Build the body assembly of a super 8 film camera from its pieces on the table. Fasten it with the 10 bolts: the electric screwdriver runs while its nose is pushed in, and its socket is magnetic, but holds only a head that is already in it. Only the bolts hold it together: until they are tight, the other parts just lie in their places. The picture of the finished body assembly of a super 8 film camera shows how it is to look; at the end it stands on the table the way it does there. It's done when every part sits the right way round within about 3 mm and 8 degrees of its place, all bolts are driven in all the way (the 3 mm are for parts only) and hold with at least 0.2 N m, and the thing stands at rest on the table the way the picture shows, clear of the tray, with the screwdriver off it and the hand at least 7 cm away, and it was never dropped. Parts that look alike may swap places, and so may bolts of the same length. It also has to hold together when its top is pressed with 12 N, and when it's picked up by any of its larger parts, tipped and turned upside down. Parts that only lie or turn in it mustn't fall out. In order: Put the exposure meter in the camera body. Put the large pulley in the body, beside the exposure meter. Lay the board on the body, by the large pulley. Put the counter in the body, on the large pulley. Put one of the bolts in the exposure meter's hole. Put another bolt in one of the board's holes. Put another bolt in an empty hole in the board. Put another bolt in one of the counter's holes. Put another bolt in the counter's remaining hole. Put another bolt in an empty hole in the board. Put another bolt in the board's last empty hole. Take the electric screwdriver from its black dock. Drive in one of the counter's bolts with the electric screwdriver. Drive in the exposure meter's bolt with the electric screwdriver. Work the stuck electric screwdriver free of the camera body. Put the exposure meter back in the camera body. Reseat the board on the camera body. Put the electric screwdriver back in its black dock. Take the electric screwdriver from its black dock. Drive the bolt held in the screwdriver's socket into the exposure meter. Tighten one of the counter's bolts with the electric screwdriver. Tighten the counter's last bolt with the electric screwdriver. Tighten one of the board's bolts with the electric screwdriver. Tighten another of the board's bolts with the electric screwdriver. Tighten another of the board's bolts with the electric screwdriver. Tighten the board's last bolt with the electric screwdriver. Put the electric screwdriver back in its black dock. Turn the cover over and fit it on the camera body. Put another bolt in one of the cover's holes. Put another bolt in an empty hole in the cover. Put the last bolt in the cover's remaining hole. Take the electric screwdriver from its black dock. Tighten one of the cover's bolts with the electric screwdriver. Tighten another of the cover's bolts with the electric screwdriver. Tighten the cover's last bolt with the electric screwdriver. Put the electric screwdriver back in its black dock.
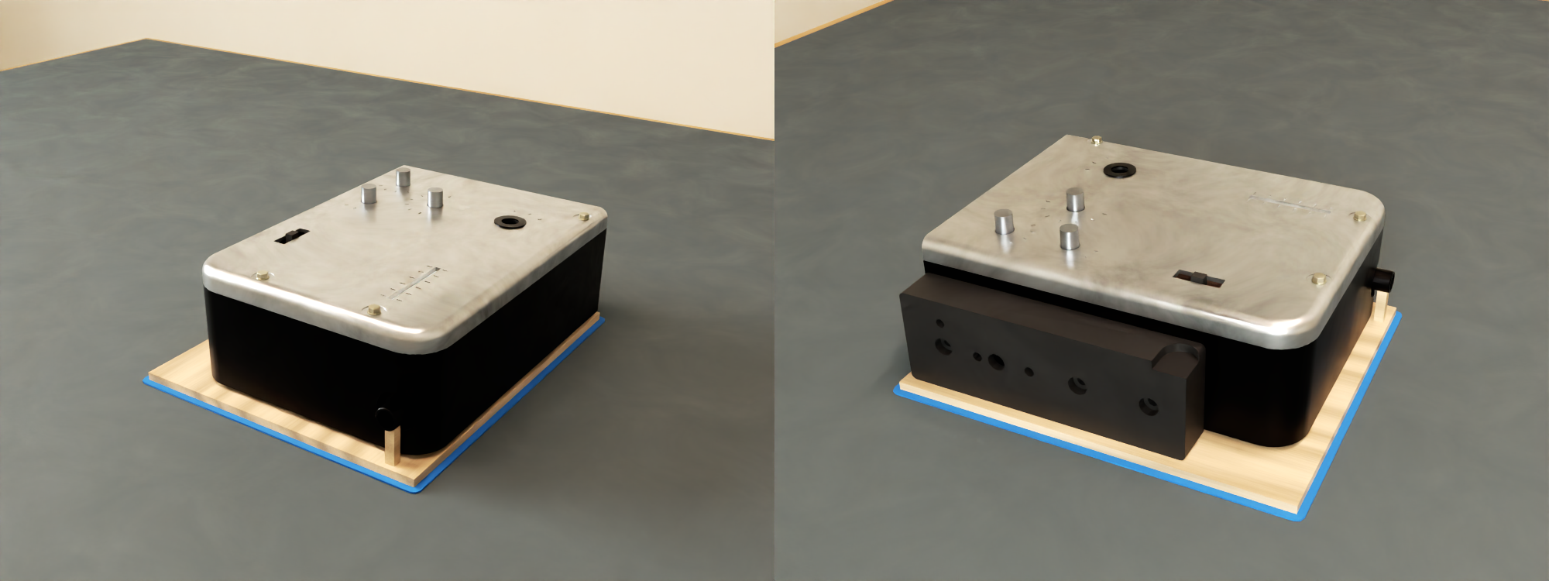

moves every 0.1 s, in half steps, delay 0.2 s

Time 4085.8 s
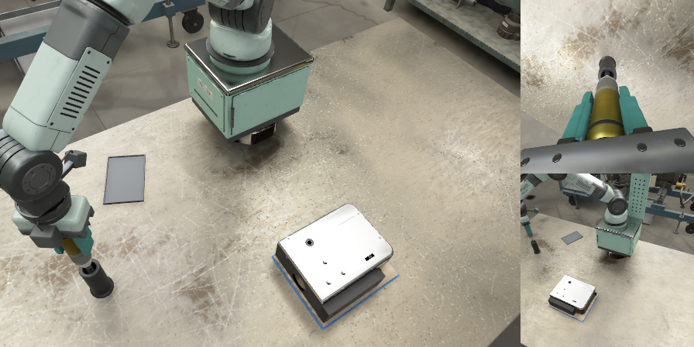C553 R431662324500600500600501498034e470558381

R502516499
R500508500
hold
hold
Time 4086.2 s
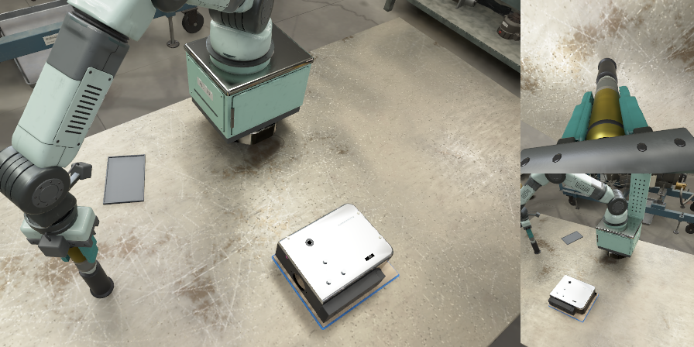C553 R431668324499600500600501498034e469562379

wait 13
R500502500502500499526
hold
hold
hold
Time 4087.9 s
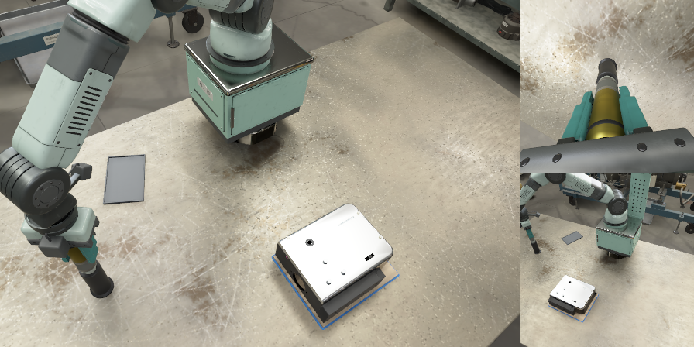C553 R431669324499600500600501498037e469562379

hold
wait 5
R500498500
R500494500
R500484500
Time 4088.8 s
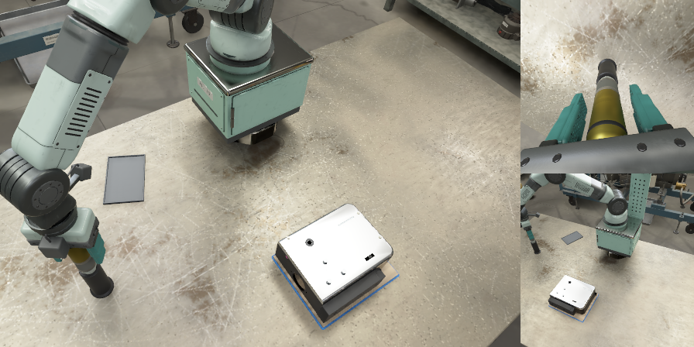C553 R431669324500600501600500498060e469563379

R500464500
R500442500
R502418499
R502408499
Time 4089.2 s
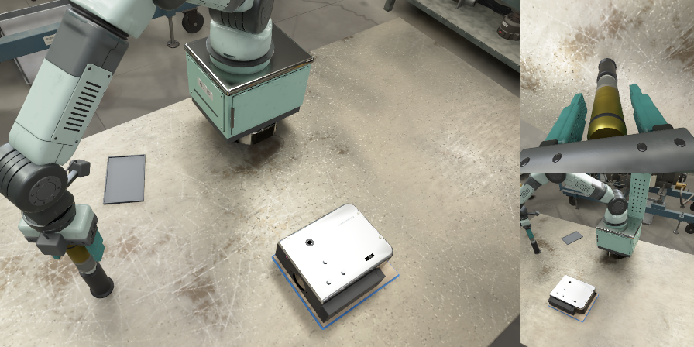C553 R431663324500600501600500498060e470559381

R500408500
R498424501500500500500
R500442500
R500464500
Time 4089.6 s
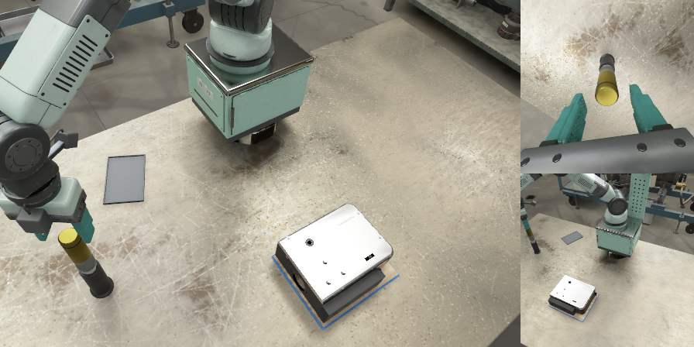C553 R431647324500600501600501498060e472553385

R500484500
hold
R500500500
hold
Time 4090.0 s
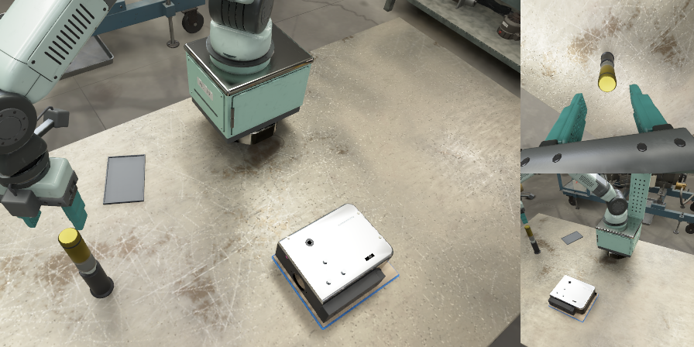C553 R431637324499600500600501498060e473550388

hold
hold
hold
hold
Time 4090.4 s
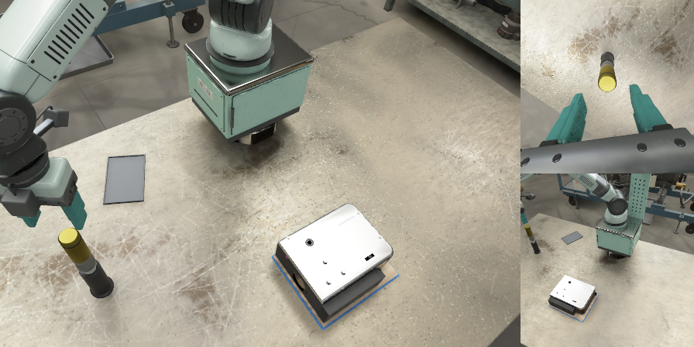C553 R431637324499600500600501498060e473550388

hold
hold
hold
hold
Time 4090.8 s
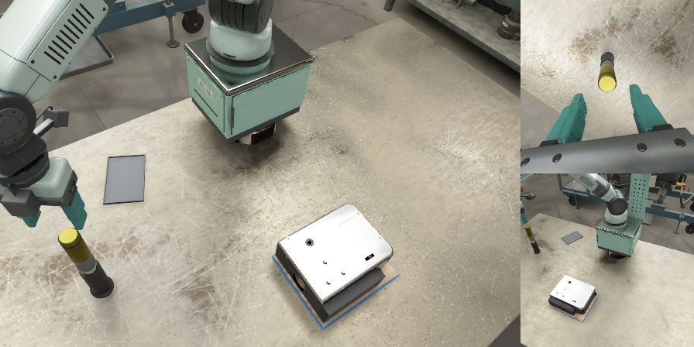C553 R431638324499600500600501498060e473550388

done
